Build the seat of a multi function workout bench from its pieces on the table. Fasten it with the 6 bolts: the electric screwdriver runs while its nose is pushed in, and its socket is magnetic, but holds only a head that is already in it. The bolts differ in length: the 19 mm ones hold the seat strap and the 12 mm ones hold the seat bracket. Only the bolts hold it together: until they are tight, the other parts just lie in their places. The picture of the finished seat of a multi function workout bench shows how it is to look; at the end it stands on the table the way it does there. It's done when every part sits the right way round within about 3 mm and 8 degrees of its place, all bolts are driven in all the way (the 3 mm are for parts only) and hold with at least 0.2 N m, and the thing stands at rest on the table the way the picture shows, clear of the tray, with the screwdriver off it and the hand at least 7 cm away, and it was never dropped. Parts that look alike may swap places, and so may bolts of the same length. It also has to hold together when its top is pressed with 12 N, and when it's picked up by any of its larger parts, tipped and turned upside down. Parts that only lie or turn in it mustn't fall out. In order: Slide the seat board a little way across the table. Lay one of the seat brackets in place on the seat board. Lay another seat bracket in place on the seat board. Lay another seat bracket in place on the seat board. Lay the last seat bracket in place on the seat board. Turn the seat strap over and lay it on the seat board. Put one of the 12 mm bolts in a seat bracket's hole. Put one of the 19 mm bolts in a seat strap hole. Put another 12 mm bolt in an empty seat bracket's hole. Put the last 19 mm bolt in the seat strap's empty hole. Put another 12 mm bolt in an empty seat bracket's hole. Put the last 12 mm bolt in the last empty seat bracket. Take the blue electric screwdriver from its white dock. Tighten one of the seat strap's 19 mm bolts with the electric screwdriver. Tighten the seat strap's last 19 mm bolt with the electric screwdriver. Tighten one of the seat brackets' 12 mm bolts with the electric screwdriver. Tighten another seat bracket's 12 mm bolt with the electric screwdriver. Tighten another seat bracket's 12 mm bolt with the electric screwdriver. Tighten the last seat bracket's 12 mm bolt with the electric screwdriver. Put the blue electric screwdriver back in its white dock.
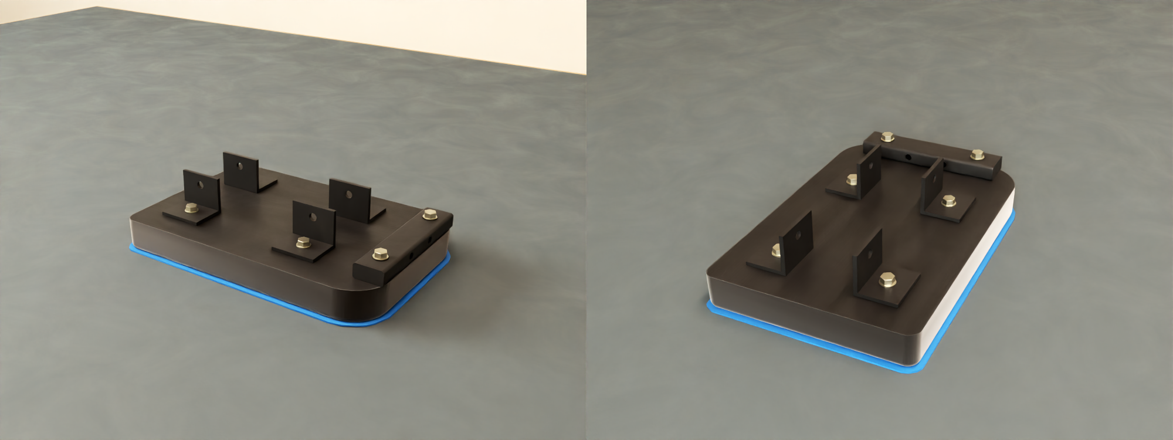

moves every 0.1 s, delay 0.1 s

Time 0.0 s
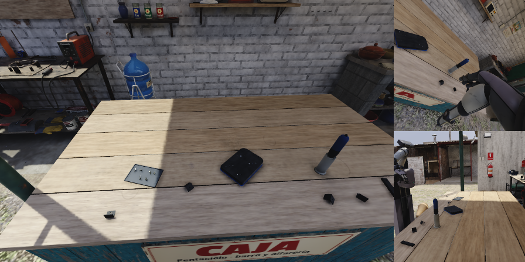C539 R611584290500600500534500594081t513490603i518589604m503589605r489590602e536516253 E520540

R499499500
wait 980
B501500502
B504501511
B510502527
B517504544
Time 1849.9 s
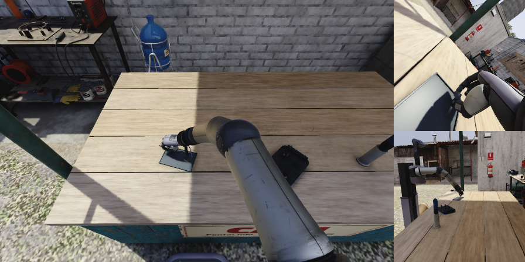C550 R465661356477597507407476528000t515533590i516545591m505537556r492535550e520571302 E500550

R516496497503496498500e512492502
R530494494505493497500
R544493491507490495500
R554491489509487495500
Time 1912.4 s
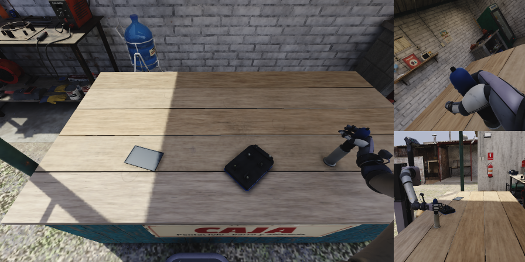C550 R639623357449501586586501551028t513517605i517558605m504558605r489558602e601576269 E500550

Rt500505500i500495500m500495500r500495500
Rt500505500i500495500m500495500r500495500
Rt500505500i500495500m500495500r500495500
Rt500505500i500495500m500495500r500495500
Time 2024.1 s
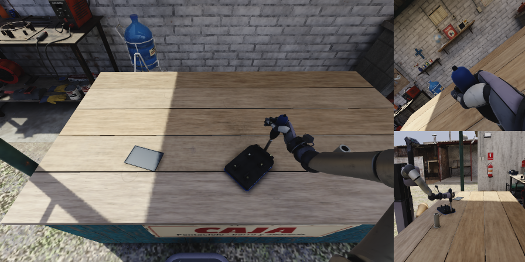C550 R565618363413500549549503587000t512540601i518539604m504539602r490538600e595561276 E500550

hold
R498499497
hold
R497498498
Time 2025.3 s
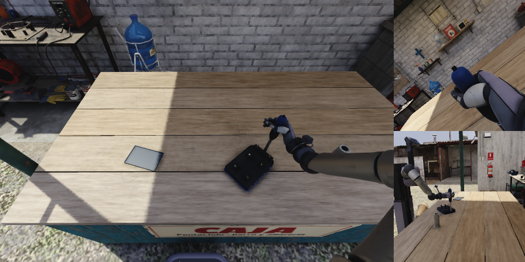C550 R564619362413500549549503587000t512540601i518539604m504539602r490536600e595561276 E500550

hold
hold
hold
hold
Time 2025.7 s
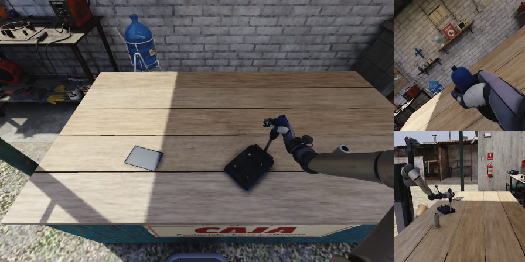C550 R564619362413500549549503587000t512540601i518539604m504539602r491536599e595561276 E500550

hold
hold
hold
hold
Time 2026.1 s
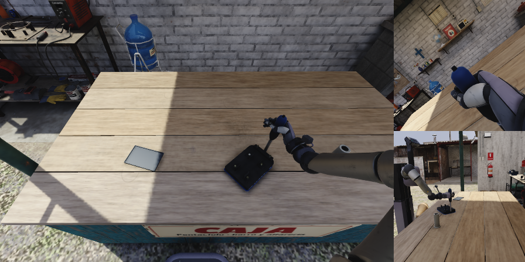C550 R564619362413500549549503587000t512540601i518539604m504539602r491536599e595561276 E500550

hold
Rr500499499
hold
hold
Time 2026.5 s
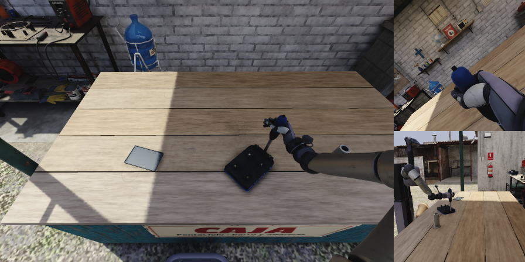C550 R564619362413500549549503587000t512540601i518539604m504539602r491535598e595561276 E500550

hold
hold
hold
hold
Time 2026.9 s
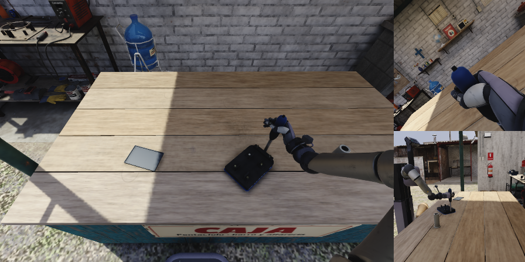C550 R564619362413500549549503587000t512540601i518539604m504539602r491535598e595561276 E500550

hold
hold
hold
hold
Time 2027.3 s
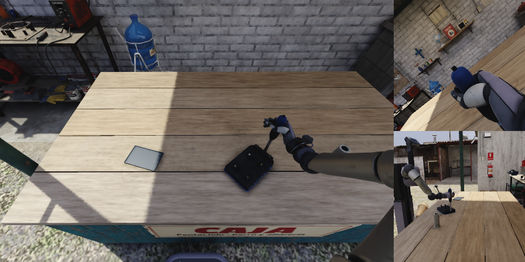C550 R564619362413500549549503587000t512540601i518539604m504539602r491535598e595561276 E500550

hold
hold
Rr500499499
hold
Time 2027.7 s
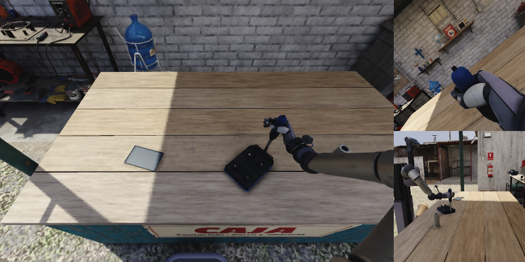C550 R564619362413500549549503587000t512540601i518539604m504539602r491535598e595561276 E500550

hold
hold
hold
hold
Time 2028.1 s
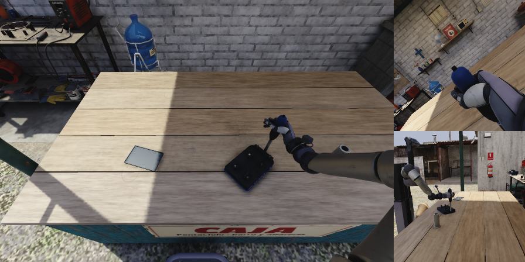C550 R564619362413500549549503587000t512540601i518539604m504539602r491534597e595561276 E500550

hold
hold
hold
hold
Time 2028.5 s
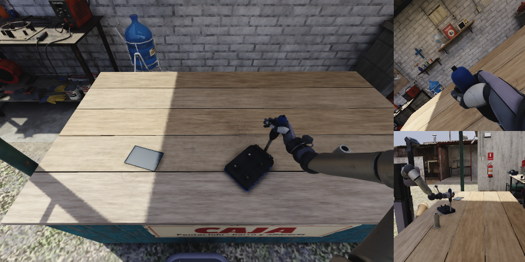C550 R564619362413500549549503587000t512540601i518539604m504539602r491534597e595561276 E500550

hold
hold
hold
hold
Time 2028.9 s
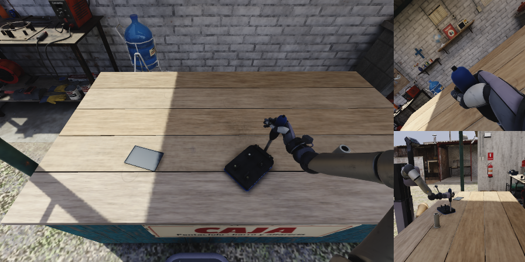C550 R564619362413500549549503587000t512540601i518539604m504539602r491534597e595561276 E500550

hold
hold
hold
hold
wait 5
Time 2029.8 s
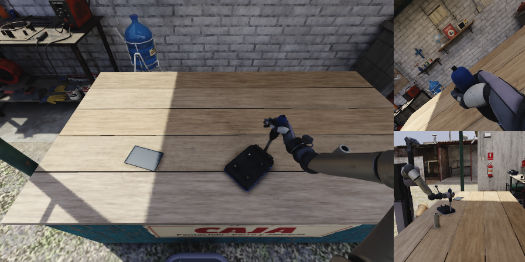C550 R564619362413500549549503587000t512540601i518539604m504539602r491534597e595561276 E500550

hold
hold
hold
hold
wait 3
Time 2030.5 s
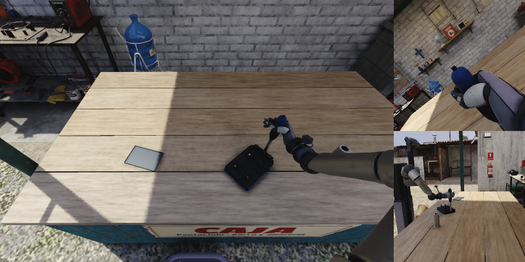C550 R564619362413500549549503587000t512540601i518539604m504539602r491534597e595561276 E500550

hold
hold
hold
hold
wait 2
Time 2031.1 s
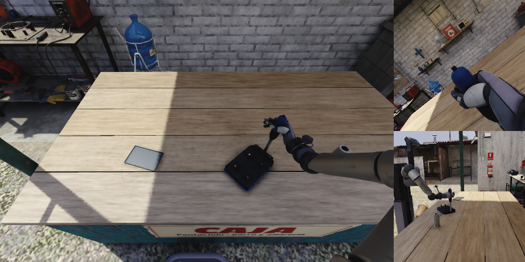C550 R564619362413500549549503587000t512540601i518539604m504539602r491534597e595561276 E500550

hold
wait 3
Ri497474483
hold
hold
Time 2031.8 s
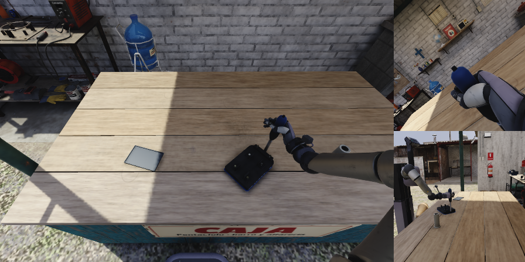C550 R564619362413500549549503587000t512540601i518540604m504539602r491534597e595561276 E500550

hold
hold
hold
hold
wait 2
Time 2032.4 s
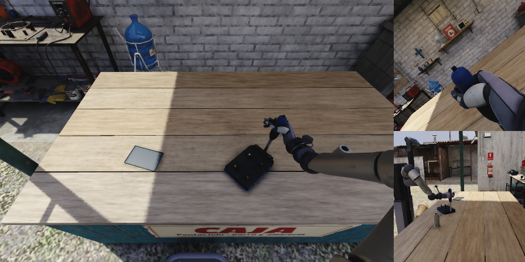C550 R564619362413500549549503587000t512540601i518540604m504539602r491534597e595561276 E500550

hold
hold
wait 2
Rr500501500
hold
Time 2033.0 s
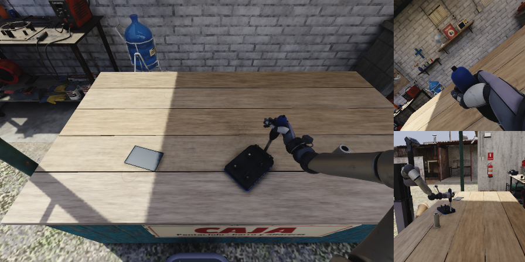C550 R564619362413500549549503587000t512540601i518540604m504539602r491534597e595561276 E500550

hold
hold
hold
Ri497473481r499504503
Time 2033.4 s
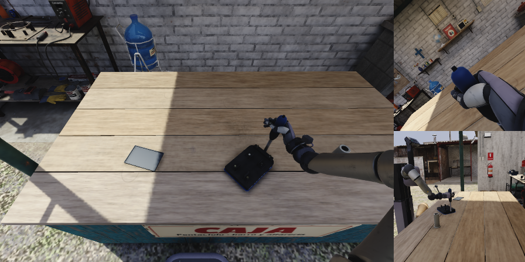C550 R564619362413500549549503587000t512540601i518540604m504539602r491535597e595561276 E500550

hold
hold
Rr500499500
hold
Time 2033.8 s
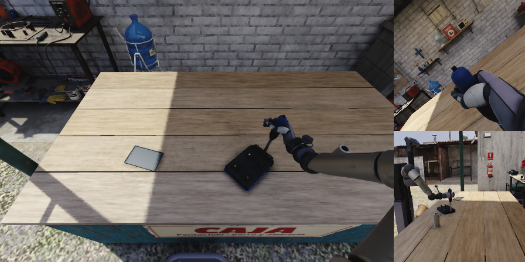C550 R564619362413500549549504587000t512540601i518539603m504539602r490539600e595561276 E500550

hold
hold
Rr500499500
hold
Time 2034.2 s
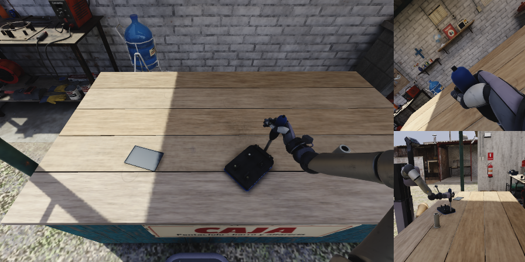C550 R564619362413500549549503587000t512540601i518539603m504539602r490537600e595561276 E500550

hold
Rr500498499
hold
Rr501498499
hold
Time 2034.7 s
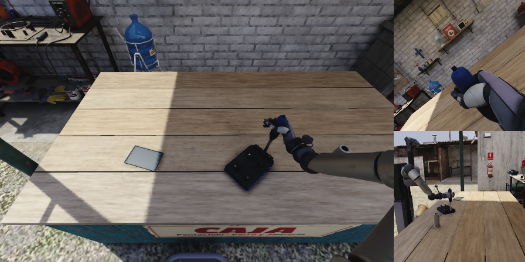C550 R564619362413500549549503587000t512540601i518539603m504539602r490536599e595561276 E500550

hold
hold
Rr500501500
hold
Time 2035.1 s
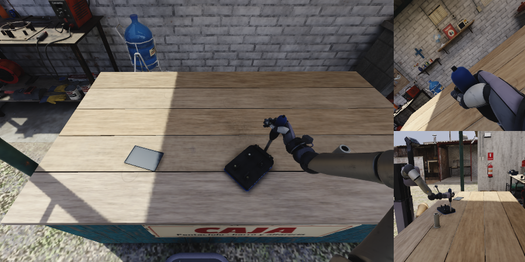C550 R564619362413500549549503587000t512540601i518539603m504539602r491535599e595561276 E500550

hold
hold
Rr500499499
hold
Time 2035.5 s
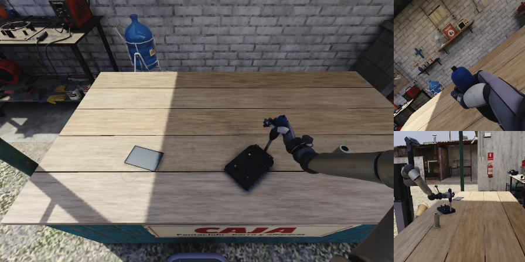C550 R564619362413500549549504587000t512540601i518539603m504539602r491536599e595561276 E500550

hold
hold
hold
hold
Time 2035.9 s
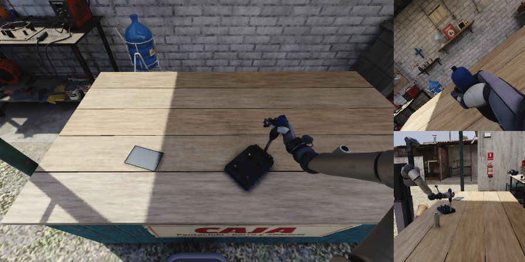C550 R564619362413500549549503587000t512540601i518539603m504539602r491535598e595561276 E500550

hold
hold
hold
hold
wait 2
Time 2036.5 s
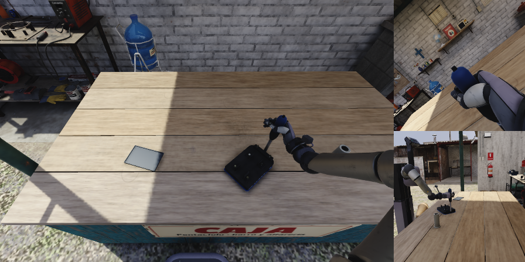C550 R564619362413500549549504587000t512540601i518539603m504539602r491535598e595561276 E500550

hold
hold
hold
hold
hold
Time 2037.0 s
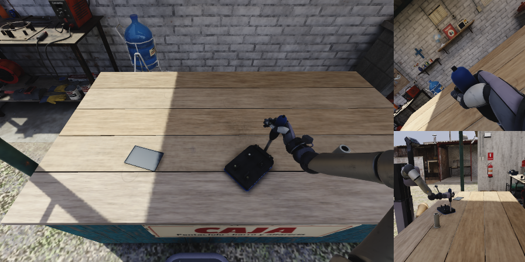C550 R564619362413500549549504587000t512540601i518539603m504539602r491535598e595561276 E500550

hold
hold
Rr500499499
hold
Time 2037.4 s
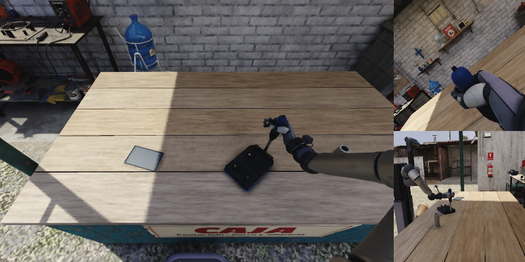C550 R564619362413500549549504587000t512540601i518539603m504539602r491535598e595561276 E500550

hold
hold
hold
hold
hold
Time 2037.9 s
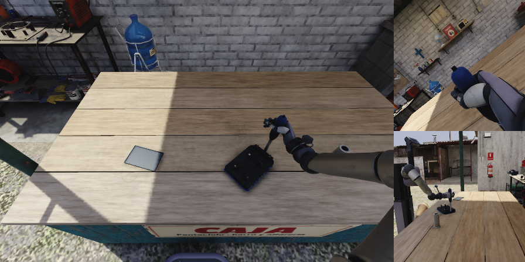C550 R564619362413500549549503587000t512540601i518538603m504539602r491535597e595561276 E500550

hold
hold
hold
hold
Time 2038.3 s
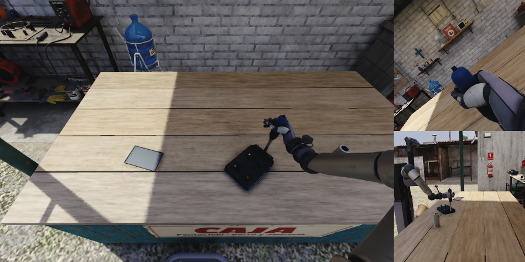C550 R564619362413500549549503587000t512540601i518538603m504539602r491535597e595561276 E500550

hold
hold
Ri498475483
hold
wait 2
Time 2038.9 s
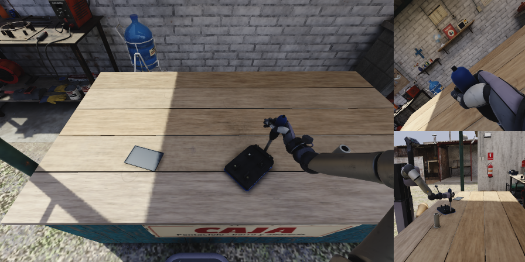C550 R564619362413500549549503587000t512540601i518539604m504539602r491535597e595561276 E500550

Rr500501500
hold
hold
Rr499504503
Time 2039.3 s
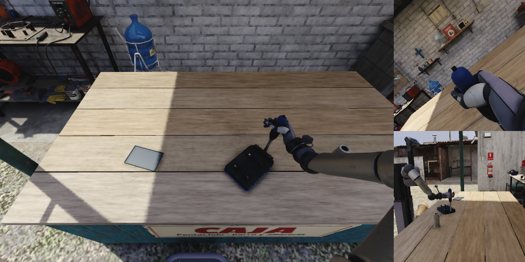C550 R564619362413500549549503587000t512540601i517539604m504539602r491535597e595561276 E500550

hold
hold
Rr500499500
hold
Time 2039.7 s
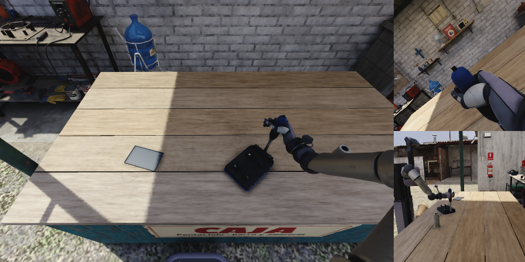C550 R564619362413500549549504587000t512540601i517539604m504539602r490539600e595561276 E500550

hold
hold
hold
hold
R499497500
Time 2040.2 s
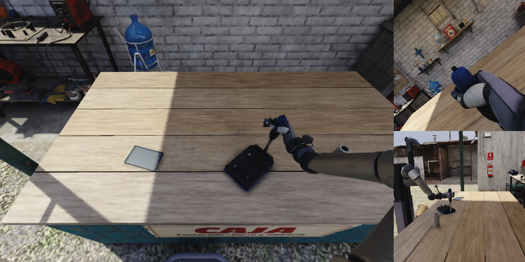C550 R564619362413500549549504587000t512540601i517539604m504539602r490538600e595561276 E500550

R500495501
R500493502
R497491502
R494490502
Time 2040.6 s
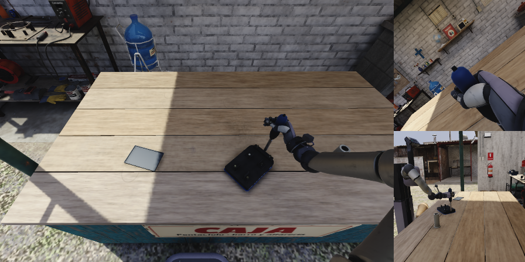C550 R564617363413500549549504587000t512540601i517539604m504539602r490537600e595560276 E500550

R490491500
R489493498
R488496496499499499500
R489497496
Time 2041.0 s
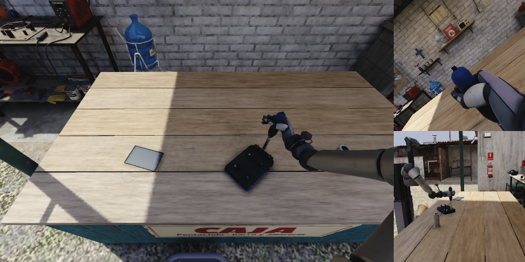C550 R561615363413500549549504587000t512540601i517539604m504539602r490537600e595559275 E500550

R490499496
R492499497500500499500
R494499498
R496499498
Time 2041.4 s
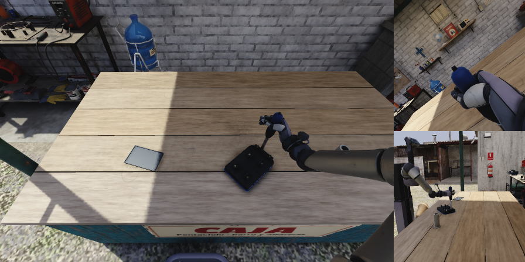C550 R559615362413501549549504587000t512540601i517539604m504539602r490537600e595558275 E500550

hold
R498499499
hold
hold
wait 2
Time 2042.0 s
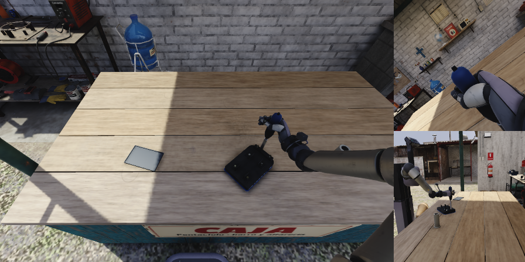C550 R558615362413501549549503587000t512540601i517539604m504539602r490537600e595558276 E500550

hold
hold
hold
hold
hold
hold
hold
hold
hold
hold
hold
hold
hold
hold
hold
hold
hold
hold
hold
hold
hold
hold
hold
hold
hold
hold
hold
hold
hold
hold
hold
hold
hold
Rt511522488
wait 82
R499499499
R499500499
hold
R498500499
R498500499
R498500499
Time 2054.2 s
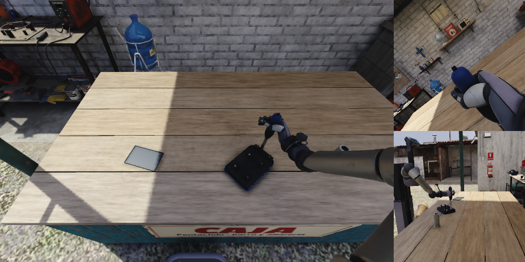C550 R558616362413501549549503587000t512540601i517539604m504539602r490537600e594558276 E500550

R498500499
R499500500
R499500500
R499500499
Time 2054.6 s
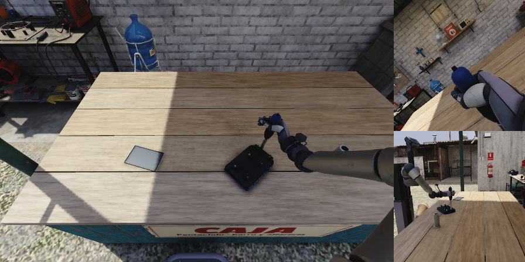C550 R558616362413501549549503587000t512540601i517539604m504539602r490537600e594559276 E500550

R498501498
hold
R499502499
R499499500
hold
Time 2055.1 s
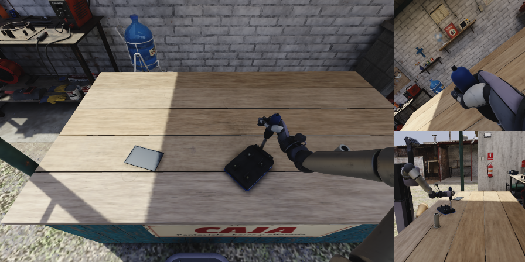C550 R558617362413501549549503587000t512540601i517539604m504539602r490537600e594559276 E500550

hold
hold
hold
hold
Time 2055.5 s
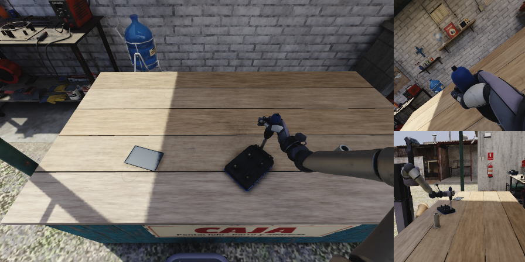C550 R558616362413502549549503587000t512540601i517539604m504539602r490537600e594559276 E500550

hold
hold
hold
hold
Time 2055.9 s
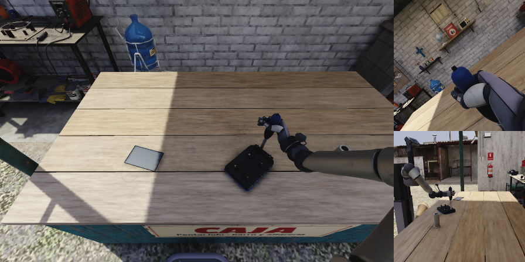C550 R558616362413501549549503587000t512540601i517539604m504539602r490537600e594559276 E500550

hold
hold
hold
hold
hold
